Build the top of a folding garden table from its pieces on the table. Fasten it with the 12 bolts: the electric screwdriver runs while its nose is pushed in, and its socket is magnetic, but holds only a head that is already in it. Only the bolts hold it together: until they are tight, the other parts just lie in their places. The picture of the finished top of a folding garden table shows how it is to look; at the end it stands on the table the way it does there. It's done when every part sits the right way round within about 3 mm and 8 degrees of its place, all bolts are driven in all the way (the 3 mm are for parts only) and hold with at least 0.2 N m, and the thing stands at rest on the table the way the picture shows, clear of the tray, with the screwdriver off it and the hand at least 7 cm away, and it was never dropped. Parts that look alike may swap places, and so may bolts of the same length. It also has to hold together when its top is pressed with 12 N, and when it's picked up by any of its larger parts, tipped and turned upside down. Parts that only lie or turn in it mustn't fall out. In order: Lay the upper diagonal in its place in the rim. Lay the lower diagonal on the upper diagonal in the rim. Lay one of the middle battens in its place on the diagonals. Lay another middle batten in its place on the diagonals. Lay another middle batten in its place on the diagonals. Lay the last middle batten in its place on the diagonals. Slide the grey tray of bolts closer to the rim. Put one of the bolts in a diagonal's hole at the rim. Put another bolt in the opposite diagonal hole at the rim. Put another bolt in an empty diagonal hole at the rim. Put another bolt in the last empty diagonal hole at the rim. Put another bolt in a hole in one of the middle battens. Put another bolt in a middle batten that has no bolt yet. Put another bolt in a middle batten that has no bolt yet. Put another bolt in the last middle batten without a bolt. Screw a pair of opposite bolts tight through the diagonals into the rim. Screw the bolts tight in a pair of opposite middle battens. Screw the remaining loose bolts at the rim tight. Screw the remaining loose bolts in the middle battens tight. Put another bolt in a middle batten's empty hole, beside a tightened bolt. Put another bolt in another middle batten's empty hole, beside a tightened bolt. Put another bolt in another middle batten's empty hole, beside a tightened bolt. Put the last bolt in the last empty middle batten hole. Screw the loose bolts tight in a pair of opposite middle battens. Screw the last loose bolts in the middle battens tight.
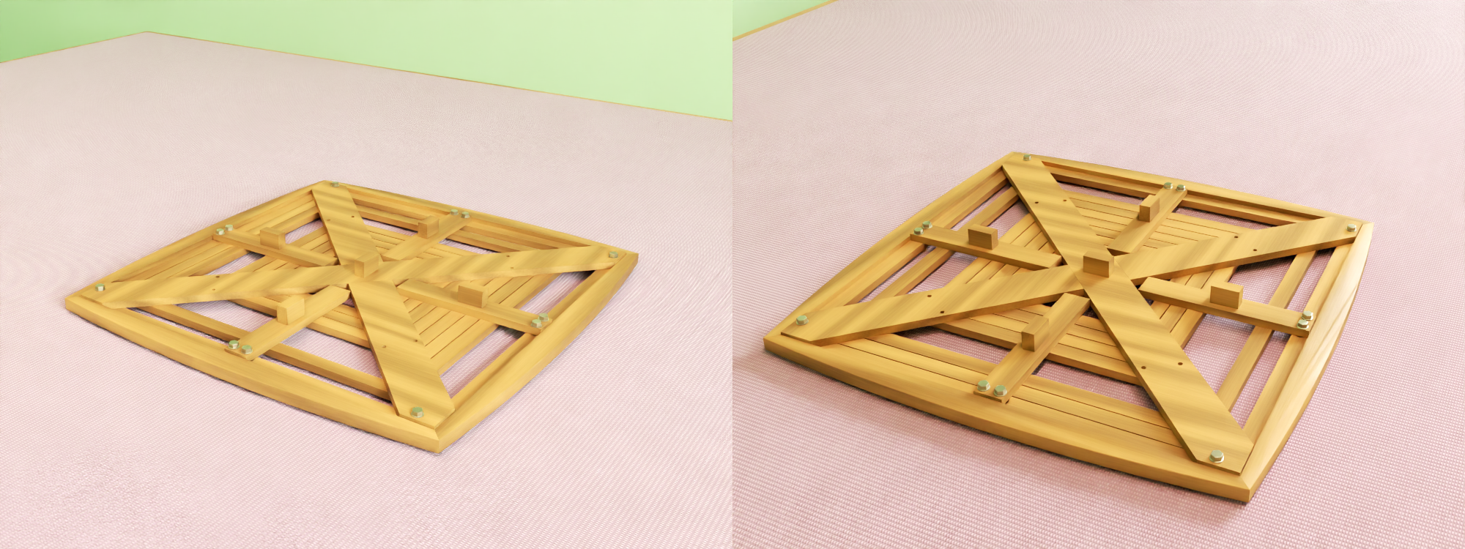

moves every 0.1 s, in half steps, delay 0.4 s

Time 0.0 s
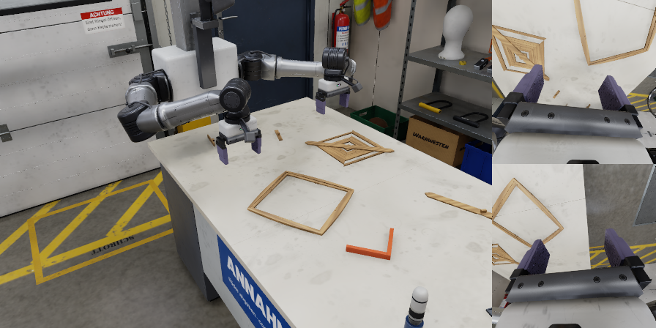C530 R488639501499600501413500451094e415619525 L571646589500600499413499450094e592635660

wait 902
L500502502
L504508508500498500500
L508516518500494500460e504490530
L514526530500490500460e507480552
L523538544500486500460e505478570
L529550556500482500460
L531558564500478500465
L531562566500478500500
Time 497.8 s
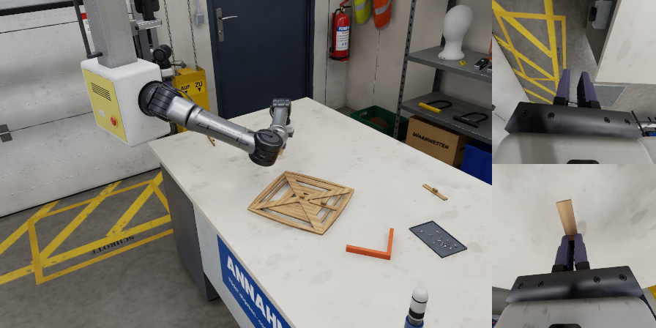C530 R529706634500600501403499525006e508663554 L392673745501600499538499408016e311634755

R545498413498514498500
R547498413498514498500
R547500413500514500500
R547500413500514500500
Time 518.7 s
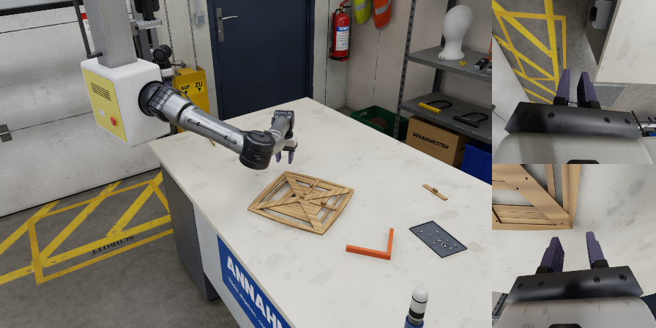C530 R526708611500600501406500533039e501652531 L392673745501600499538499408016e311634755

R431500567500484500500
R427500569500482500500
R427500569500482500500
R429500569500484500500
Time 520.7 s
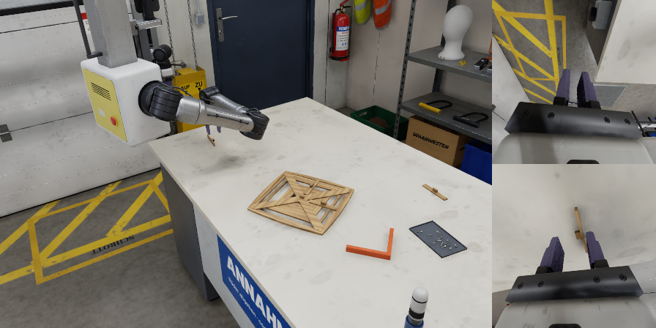C530 R448708687499600501405500470039e499671619 L392673745501600499538499408016e311634755

R496534502502498500500
R500528500
R498520500
R498510500
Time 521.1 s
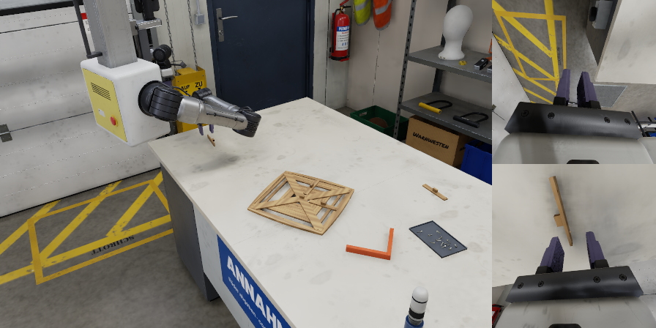C530 R439713694499600500407499464039e491673630 L392673745501600499538499408016e311634755

R496504498
R492502496
R490500496
R490500496
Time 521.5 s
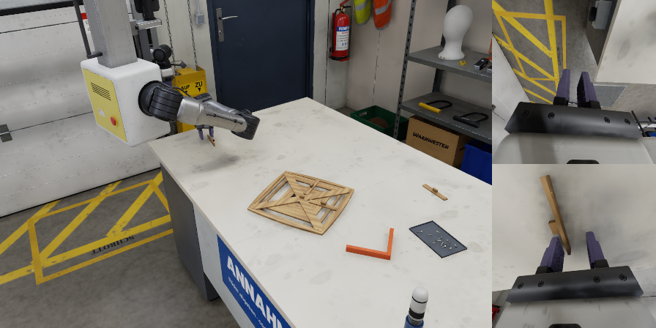C530 R439719694499600501407499463039e490676629 L392673745501600499538499408016e311634755

R490498496
R490492496
R496482496
R504472498500500500484
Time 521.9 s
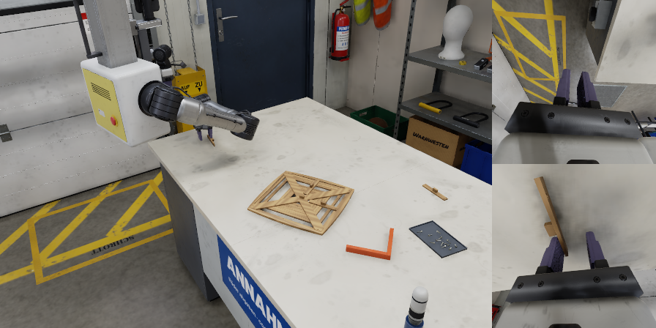C530 R437719694499600501407499463039e489676629 L392673745501600499538499408016e311634755

R512462500
R518458502
R518466502
R514478502
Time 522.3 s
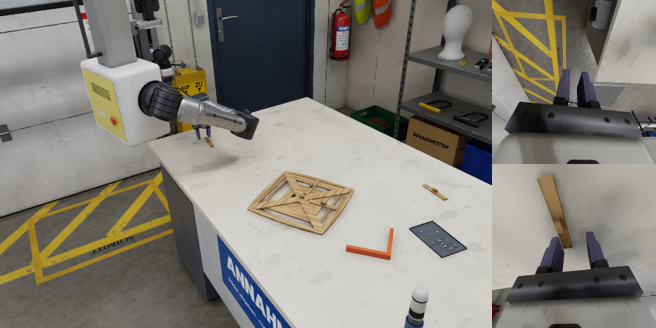C530 R436716693499600501407500463039e489676630 L392673745501600499538499408016e311634755

hold
hold
R500500500
hold
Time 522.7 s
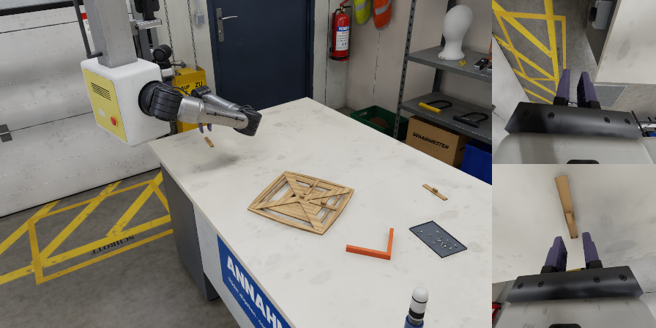C530 R439709693499600501407499463025e492672630 L392673745501600499538499408016e311634755

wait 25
R500502498
R502510494
R504522488500500500491
R506532484
R508538482500502500500
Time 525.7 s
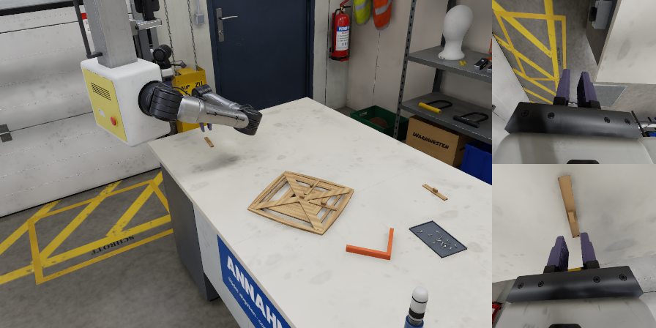C530 R440708693499600501407499463023e493671630 L392673745501600499538499408016e311634755

R506538486
R504534492
R502526498
R500516500
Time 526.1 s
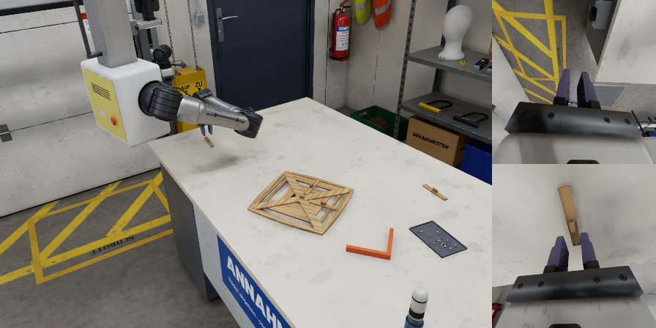C530 R441713690499600501407499463023e493673627 L392673745501600499538499408016e311634755

R500508500
R500506500
hold
R500502500500500500485
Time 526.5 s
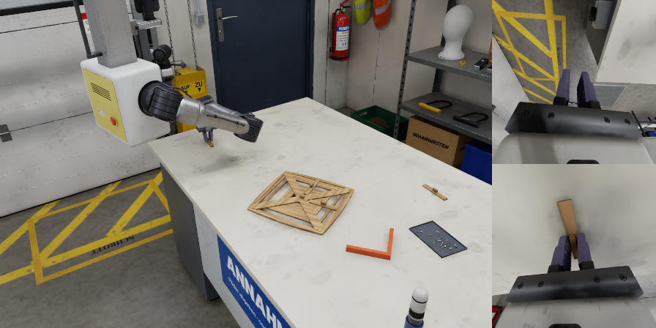C530 R441720689499600501407500464014e493677624 L392673745501600499538499408016e311634755

hold
hold
hold
hold
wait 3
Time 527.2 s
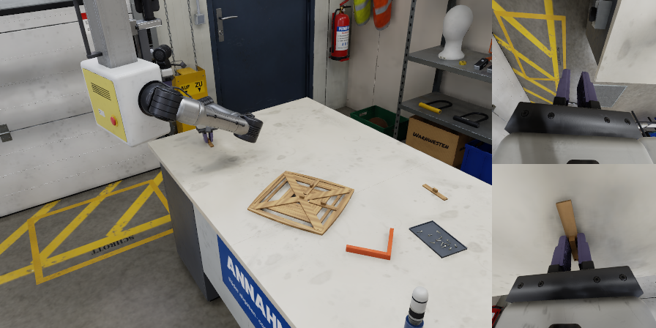C530 R441721689499600501407500464012e493677624 L392673745501600499538499408016e311634755

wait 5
R498496498
R498488498
R500474500
R502460502
R502452502
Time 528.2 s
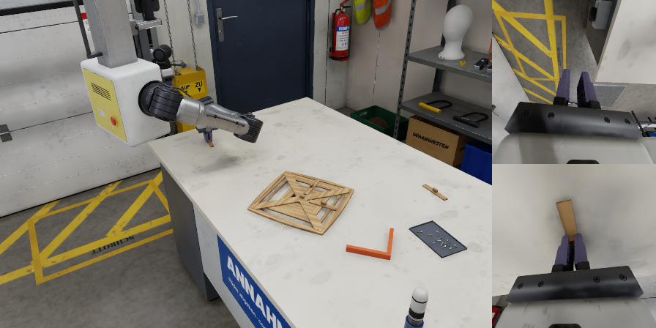C530 R442721689499600501407500464006e493677624 L392673745501600499538499408016e311634755

R500454500
R500466500
R498478500
hold
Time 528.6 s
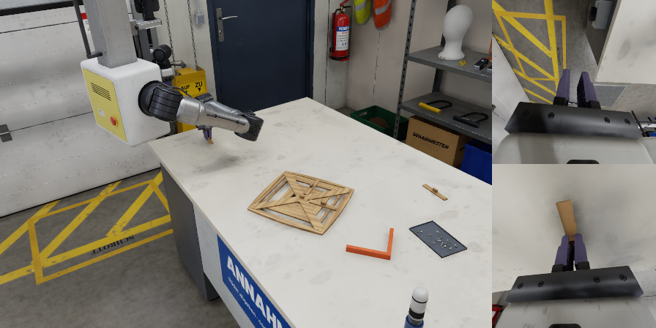C530 R441715689499600501407500464006e494674625 L392673745501600499538499408016e311634755

R500498500
hold
hold
hold
